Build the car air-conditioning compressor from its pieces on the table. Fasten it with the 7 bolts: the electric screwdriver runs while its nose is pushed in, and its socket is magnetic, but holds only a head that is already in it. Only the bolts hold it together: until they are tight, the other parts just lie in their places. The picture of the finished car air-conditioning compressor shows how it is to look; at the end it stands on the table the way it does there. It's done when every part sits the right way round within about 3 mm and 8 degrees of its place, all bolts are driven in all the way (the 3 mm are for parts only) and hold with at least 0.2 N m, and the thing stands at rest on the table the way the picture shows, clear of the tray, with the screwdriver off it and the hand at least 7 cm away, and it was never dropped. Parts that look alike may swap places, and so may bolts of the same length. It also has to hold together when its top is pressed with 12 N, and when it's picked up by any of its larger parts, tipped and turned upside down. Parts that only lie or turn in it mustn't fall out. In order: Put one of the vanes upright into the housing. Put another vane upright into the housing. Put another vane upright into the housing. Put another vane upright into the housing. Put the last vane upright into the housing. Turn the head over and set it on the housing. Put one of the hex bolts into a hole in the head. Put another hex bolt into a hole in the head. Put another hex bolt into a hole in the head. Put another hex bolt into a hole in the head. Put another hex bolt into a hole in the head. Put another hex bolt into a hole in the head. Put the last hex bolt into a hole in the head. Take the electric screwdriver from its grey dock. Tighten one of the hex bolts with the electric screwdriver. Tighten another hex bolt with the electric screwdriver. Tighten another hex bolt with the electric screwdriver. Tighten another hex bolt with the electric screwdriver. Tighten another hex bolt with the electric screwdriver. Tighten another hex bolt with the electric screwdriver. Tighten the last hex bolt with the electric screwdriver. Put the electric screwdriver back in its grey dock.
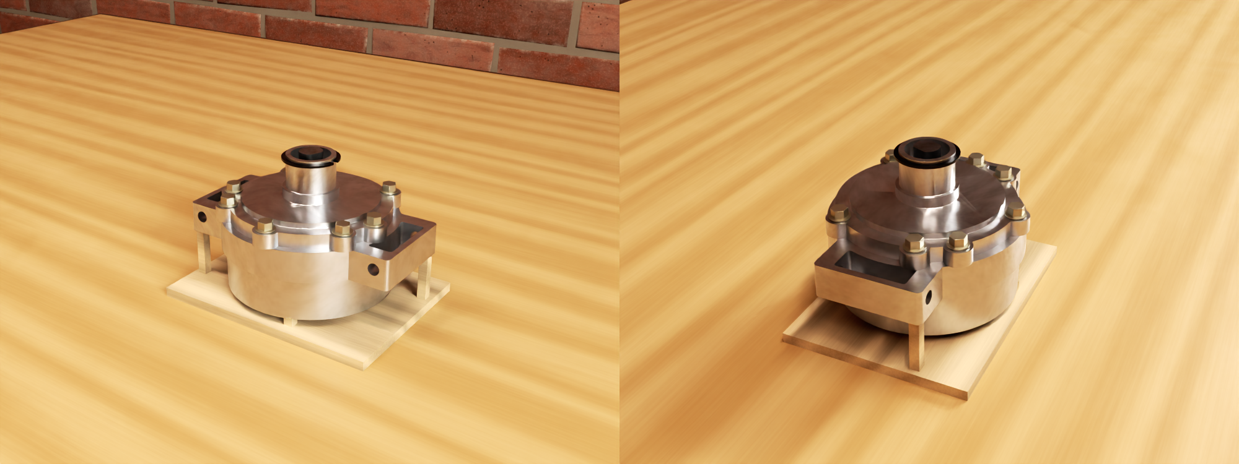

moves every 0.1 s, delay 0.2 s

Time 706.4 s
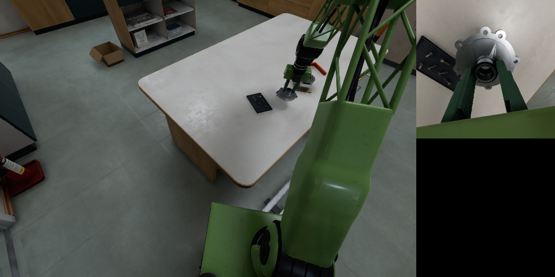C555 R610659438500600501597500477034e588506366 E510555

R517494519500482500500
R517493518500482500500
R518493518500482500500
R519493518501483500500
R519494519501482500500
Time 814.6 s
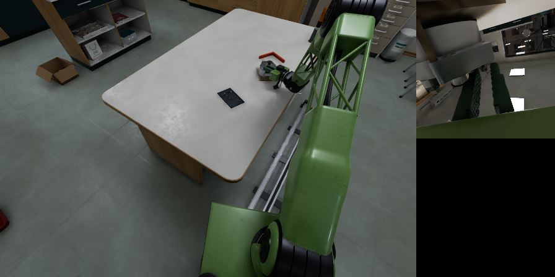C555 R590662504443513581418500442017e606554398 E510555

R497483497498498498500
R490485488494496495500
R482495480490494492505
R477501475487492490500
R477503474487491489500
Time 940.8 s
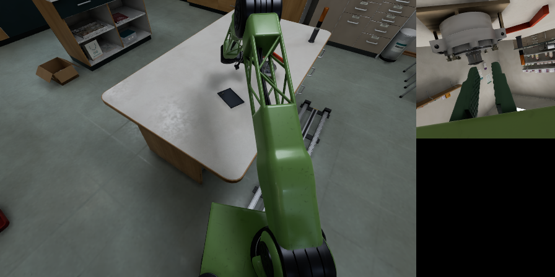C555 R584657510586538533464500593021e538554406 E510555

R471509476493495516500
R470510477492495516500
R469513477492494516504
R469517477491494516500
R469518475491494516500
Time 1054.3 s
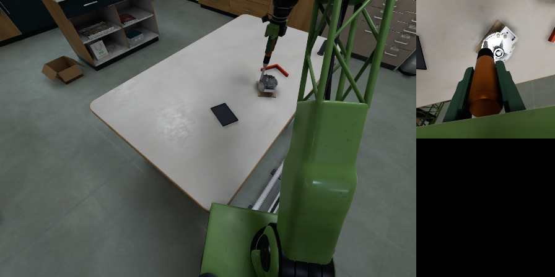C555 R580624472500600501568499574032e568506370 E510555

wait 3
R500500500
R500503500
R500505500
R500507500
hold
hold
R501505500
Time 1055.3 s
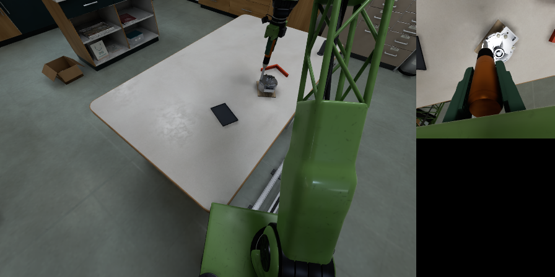C555 R580625472500600501568499574032e569507371 E510555

hold
R501505499
R500506499
R499506500
R500505501500500500500
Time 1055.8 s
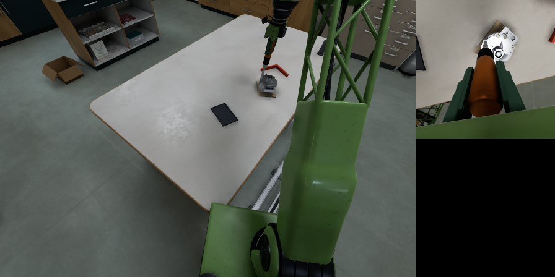C555 R580625472500600502568499574032e569507371 E510555

R500504501
R500505501
R499505500
R499506500
hold
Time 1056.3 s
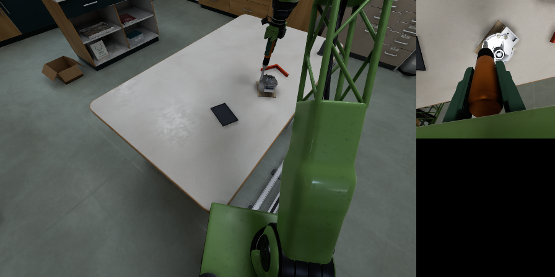C555 R580626472500600501567500574032e569507371 E510555

R500506501
hold
hold
R500506500
hold
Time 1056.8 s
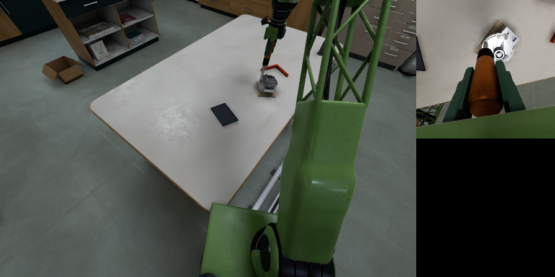C555 R580626472500600501567500574032e569508372 E510555

hold
hold
hold
hold
hold
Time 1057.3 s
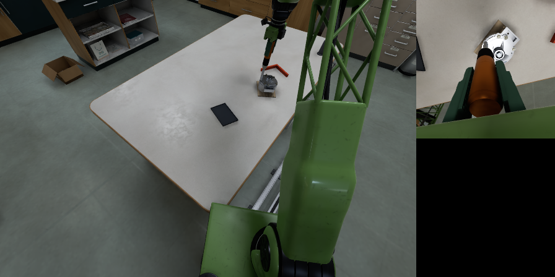C555 R580627472500600501567499574032e569508372 E510555

hold
hold
R500505500
R500506500
R500506501
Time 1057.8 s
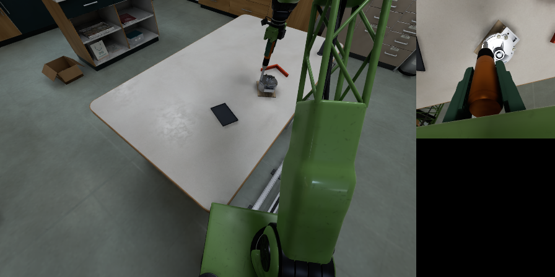C555 R580627472500600501567499574032e569508372 E510555

R500506501
hold
R500507500
hold
hold
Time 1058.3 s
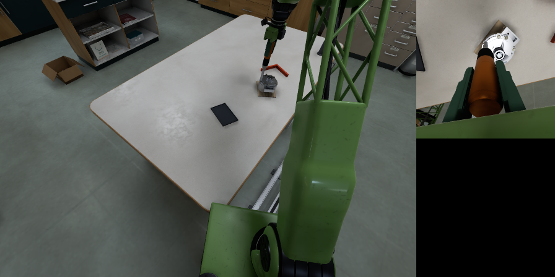C555 R580627472500600501567500574032e569508372 E510555

hold
hold
R500507500
hold
R500507501
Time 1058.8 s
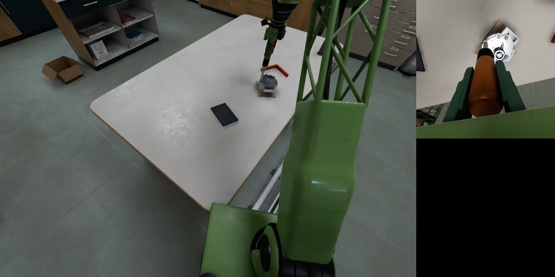C555 R580627472500600501567500574032e569508372 E510555

hold
hold
R499507500
hold
R500508500
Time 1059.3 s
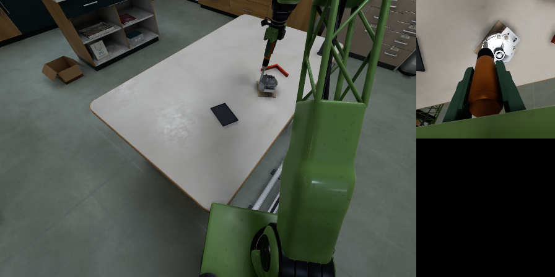C555 R580628472500600501567500574032e569508372 E510555

hold
hold
R499507501
hold
hold
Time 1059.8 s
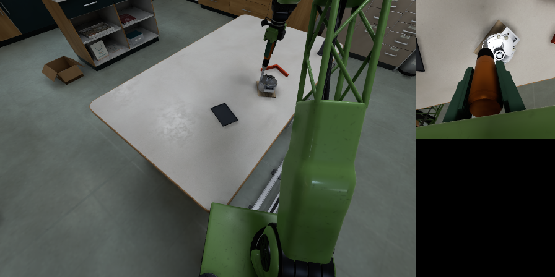C555 R580628472500600501567499574032e569508372 E510555

hold
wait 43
R500502500
R501494500
R502485499
R503480498501501501500
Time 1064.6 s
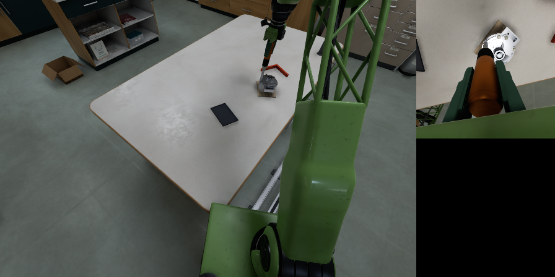C555 R580627472500600501567499574032e569508372 E510555

R512474495500502500500
R527474491499501498500
R535484488
R535498486
R528509488500499500500
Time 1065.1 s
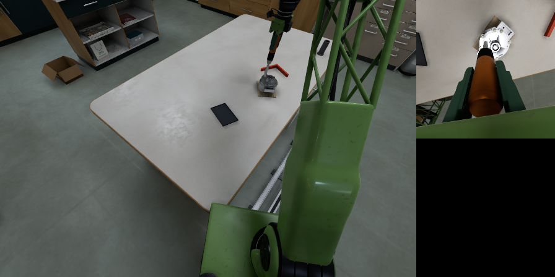C555 R586617470500600501569499573032e571503366 E510555

R518512492
R508509495500499501500
R503505498
R501502499
hold
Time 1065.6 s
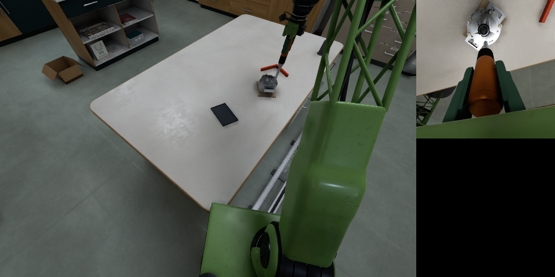C555 R598620465500600501568499574032e578503364 E510555

hold
R500499500
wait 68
R502500499
R506503496501500500500
R507506495
R504506496
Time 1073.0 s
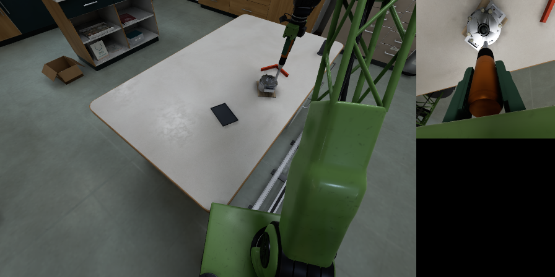C555 R599621464500600501568500574032e578503365 E510555

R501504500
hold
hold
hold
hold
